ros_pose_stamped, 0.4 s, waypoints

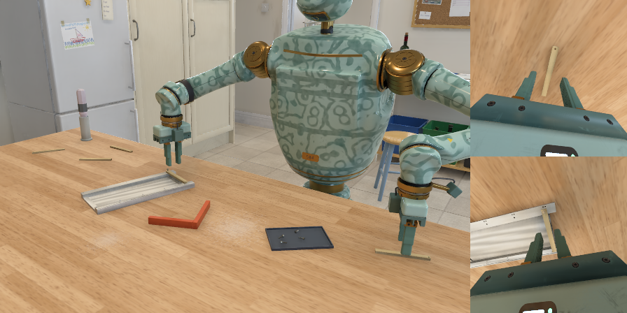R 433 -347 830, 0 -1 -100, -96 29 0, 24. L 443 376 795, 0 0 -100, 94 35 0, 48. Base. Camera 1325 535 1286, -77 -55 -33, -58 81 1
right_pose: {position: {x: 0.4332, y: -0.3475, z: 0.8295}, orientation: {x: 0.598, y: -0.802, z: 0.002, w: 0.003}}
right_gripper: {position: 0.0239}
left_pose: {position: {x: 0.4427, y: 0.3759, z: 0.7947}, orientation: {x: -0.570, y: -0.821, z: 0.001, w: 0.001}}
left_gripper: {position: 0.0482}
base: {forward: 0.0000, left: 0.0000, turn_left: 0.000}

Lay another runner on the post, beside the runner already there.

left_pose: {position: {x: 0.4403, y: 0.3842, z: 0.7820}, orientation: {x: -0.567, y: -0.824, z: 0.001, w: 0.001}}
left_gripper: {position: 0.0254}
base: {forward: 0.0000, left: 0.0002, turn_left: 0.000}
